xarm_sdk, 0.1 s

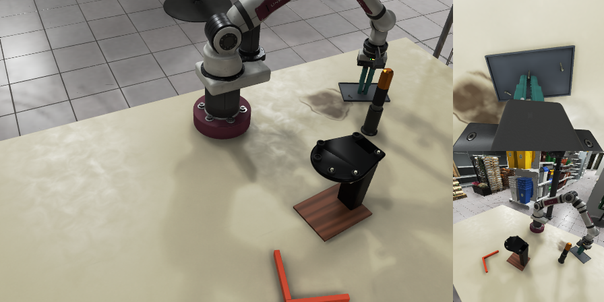R 60 473 15, 0 0 -100, 59 81 0, 6. Camera 937 -445 871, -65 32 -69, 42 91 2
arm.set_servo_cartesian([59.9, 472.6, 15.0, 180.0, 0.0, 143.8])
arm.set_gripper_position(65)

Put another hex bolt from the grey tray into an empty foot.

arm.set_servo_cartesian([59.9, 472.6, 16.0, 180.0, -0.1, 143.8])
arm.set_gripper_position(58)
